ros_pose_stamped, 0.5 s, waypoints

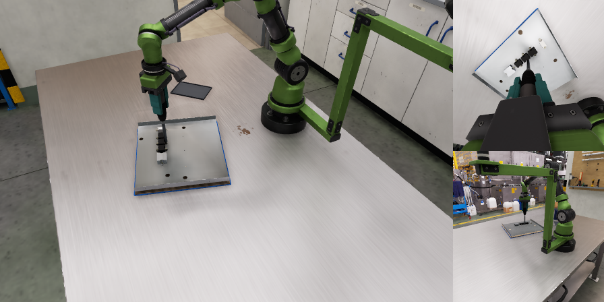R 439 -47 164, 0 0 -100, -71 -70 0, 30. Camera 634 802 752, -33 -66 -67, -90 44 0
pose: {position: {x: 0.4390, y: -0.0466, z: 0.1637}, orientation: {x: 0.923, y: -0.385, z: 0.001, w: 0.000}}
gripper: {position: 0.0296}

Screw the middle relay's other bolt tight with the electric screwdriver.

pose: {position: {x: 0.4419, y: -0.0472, z: 0.1637}, orientation: {x: 0.923, y: -0.385, z: -0.001, w: 0.000}}
gripper: {position: 0.0000}
